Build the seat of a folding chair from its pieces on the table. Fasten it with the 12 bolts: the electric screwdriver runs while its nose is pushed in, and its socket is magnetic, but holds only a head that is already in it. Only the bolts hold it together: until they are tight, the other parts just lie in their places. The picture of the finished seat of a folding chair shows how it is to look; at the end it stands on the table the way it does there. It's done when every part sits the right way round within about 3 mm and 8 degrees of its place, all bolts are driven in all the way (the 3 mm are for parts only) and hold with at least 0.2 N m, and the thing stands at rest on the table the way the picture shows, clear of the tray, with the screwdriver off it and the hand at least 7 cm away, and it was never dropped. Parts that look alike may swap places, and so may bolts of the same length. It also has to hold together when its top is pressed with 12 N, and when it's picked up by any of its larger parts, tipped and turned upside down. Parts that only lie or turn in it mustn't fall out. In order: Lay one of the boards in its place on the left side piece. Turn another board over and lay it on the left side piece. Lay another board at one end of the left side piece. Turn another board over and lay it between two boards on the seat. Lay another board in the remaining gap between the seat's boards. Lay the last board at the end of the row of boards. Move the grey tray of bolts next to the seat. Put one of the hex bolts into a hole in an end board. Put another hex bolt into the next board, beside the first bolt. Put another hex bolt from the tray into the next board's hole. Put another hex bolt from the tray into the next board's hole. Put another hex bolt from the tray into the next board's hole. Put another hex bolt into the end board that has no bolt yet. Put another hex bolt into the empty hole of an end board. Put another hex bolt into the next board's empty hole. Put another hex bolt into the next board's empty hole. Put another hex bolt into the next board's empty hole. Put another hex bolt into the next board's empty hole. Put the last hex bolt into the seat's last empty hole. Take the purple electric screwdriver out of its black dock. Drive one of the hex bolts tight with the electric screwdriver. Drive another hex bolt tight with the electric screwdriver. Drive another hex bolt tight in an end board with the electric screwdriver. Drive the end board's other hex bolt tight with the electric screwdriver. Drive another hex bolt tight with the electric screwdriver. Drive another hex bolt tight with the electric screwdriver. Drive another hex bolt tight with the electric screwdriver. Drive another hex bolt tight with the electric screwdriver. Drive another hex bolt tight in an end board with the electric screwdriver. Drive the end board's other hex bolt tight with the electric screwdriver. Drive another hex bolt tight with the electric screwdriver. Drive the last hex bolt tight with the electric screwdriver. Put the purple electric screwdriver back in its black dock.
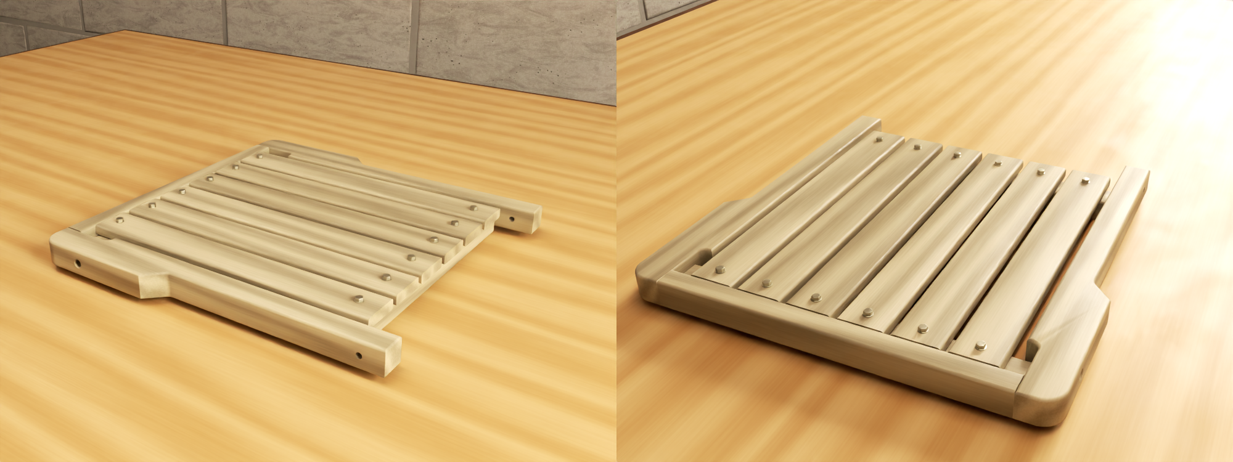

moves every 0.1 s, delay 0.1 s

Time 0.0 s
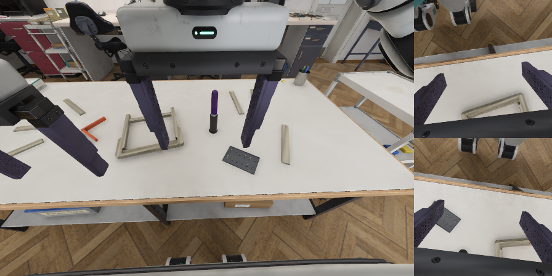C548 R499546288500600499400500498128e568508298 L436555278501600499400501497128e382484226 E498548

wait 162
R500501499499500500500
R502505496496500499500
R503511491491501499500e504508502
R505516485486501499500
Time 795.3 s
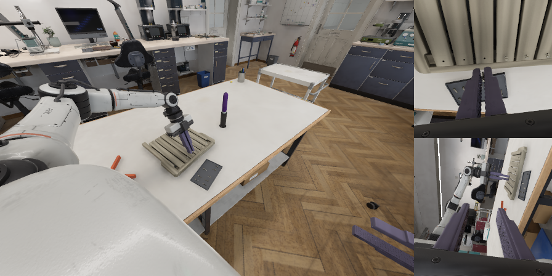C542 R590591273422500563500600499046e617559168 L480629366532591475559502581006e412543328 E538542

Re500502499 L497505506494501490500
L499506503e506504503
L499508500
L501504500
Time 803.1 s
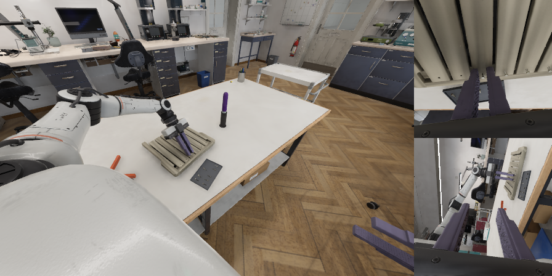C542 R589590273422500563500600499046e617558168 L478636368543585468560500580013e415547330 E538542

hold
hold
hold
hold
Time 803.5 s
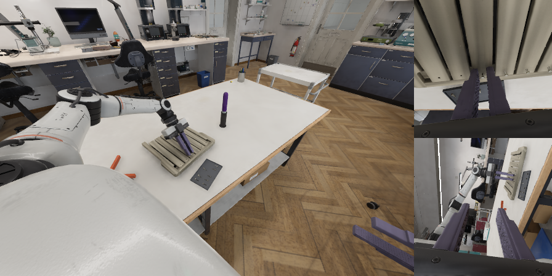C542 R589590273422500563500600499046e617558168 L478636368543585468560500580013e415547330 E538542

hold
hold
hold
hold
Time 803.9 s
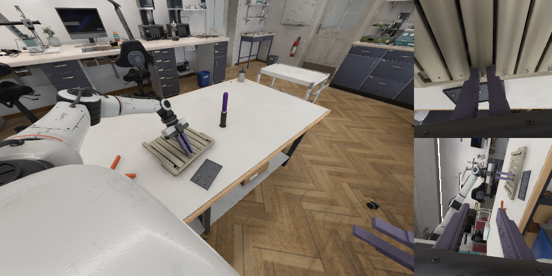C542 R589590273422500563500600499046e617558168 L478636368543585468560500580013e415547330 E538542

hold
hold
hold
hold
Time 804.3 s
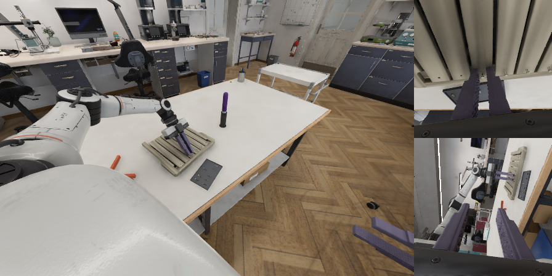C542 R589590273422500563500600499046e617558168 L478636368543585468560500580013e415547330 E538542

hold
hold
hold
hold
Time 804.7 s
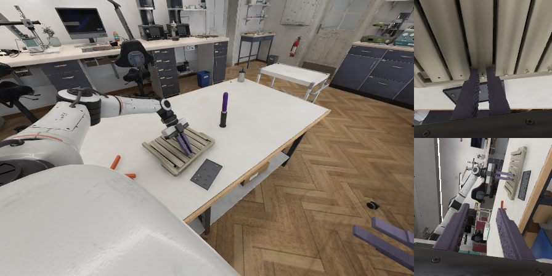C542 R589590273422500563500600499046e617558168 L478636368543585468560500580013e415547330 E538542

hold
hold
hold
hold
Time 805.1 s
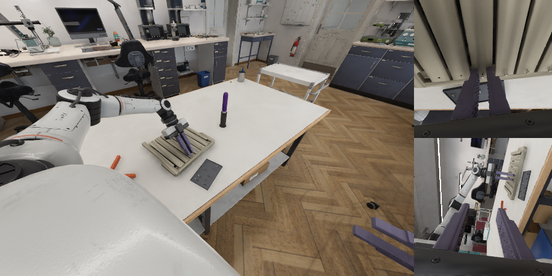C542 R589590273422500563500600499046e617558168 L478636368543585468560500580013e415547330 E538542

hold
hold
hold
hold
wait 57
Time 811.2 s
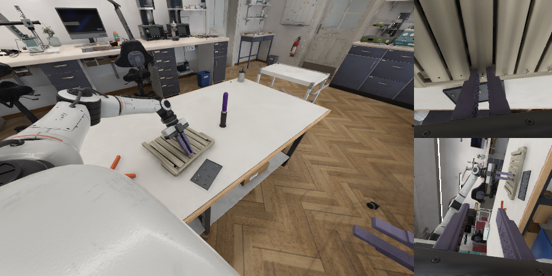C542 R589590273422500563500600499046e617558168 L478636368543585468560500580013e415547330 E538542

hold
hold
hold
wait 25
L501497499500500501500
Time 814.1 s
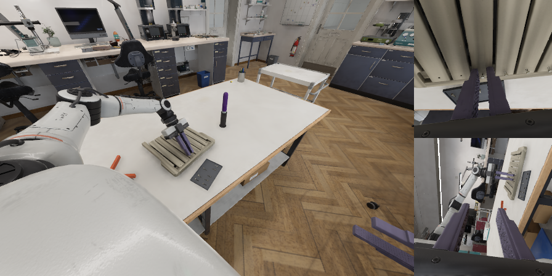C542 R589590273422500563500600499046e617558168 L478636368543585468560500580013e415547330 E538542

L503488498502499503500
L507484496505499508505
L514490491510499516500
L520498488515499522500
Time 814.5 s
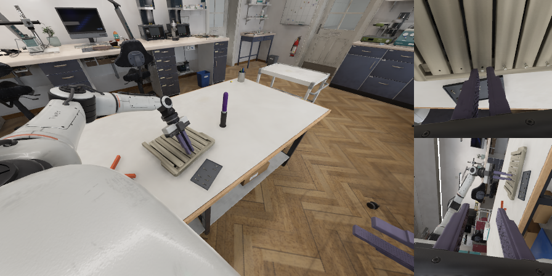C542 R590590273422500563500600499046e617558168 L480632367537588471559501581013e413544329 E538542

L522502487517499524500e522485511
Re500500500 L521503488517499524500
L521503487516498524500e549489518
L520502487516498525500
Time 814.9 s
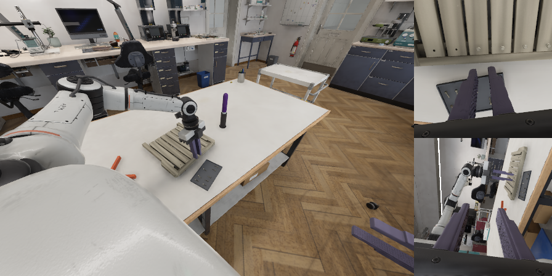C542 R590591273422500563500600499046e617559168 L489633362504600495557502582018e422540334 E538542

L521499488517498525500
L520500486517498525500e581499504
Re500503498 L521499486516498525500
L521499486516498524500e584513485
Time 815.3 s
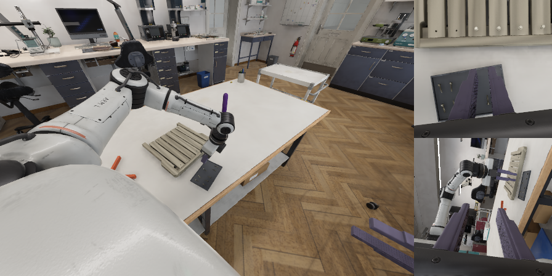C542 R589592273422500563500600499046e617559168 L498634355467592519554502584018e453538339 E538542

L520500486514499523500
L518500488512500519500
L512506490508500513500
L507508495505500507500
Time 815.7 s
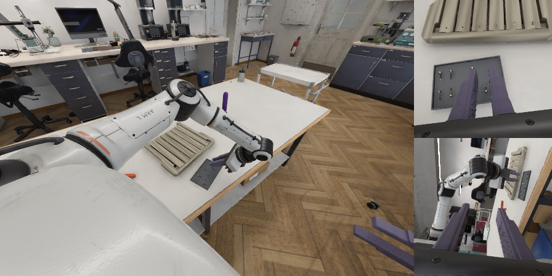C542 R589590273422500563500600499046e617558168 L507632350438570536552502586018e485544330 E538542

L502509499
L500508500
L500505500
L501503500
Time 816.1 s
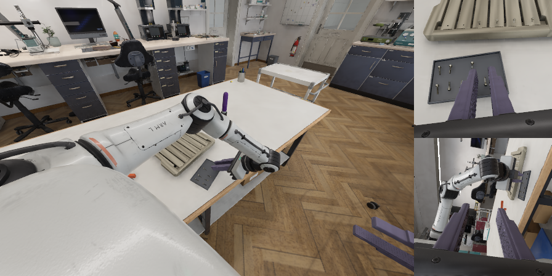C542 R589590273422500563500600499046e617558168 L509635348433564539551501586018e491549326 E538542

hold
hold
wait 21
L500500500500500500496
L500504501500499500500
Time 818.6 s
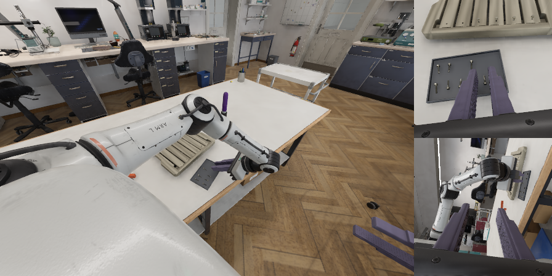C542 R589590273422500563500600499046e617558168 L509636348434564539552501586018e492549325 E538542

L499510501500497500500
L500511501
L501509500
L500506500500500500500
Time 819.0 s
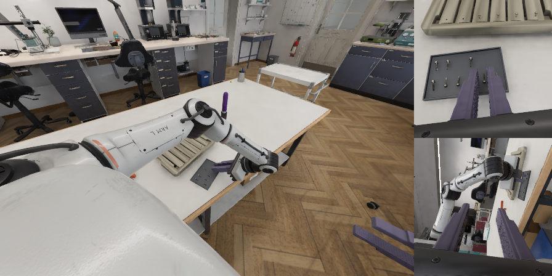C542 R589590273422500563500600499046e617558168 L509639349433564537549502587014e492552324 E538542

L499504500
L500502500500500500503
hold
hold
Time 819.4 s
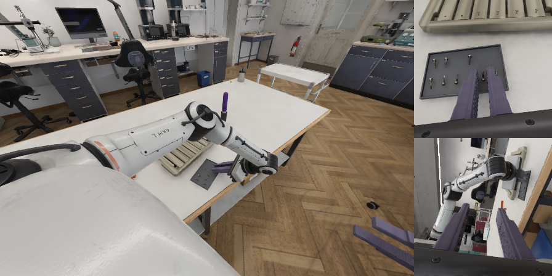C542 R589590273422500563500600499046e617558168 L509641349432564537549502587014e493554324 E538542

L500502500500500500496
L500502500500500500496
hold
hold
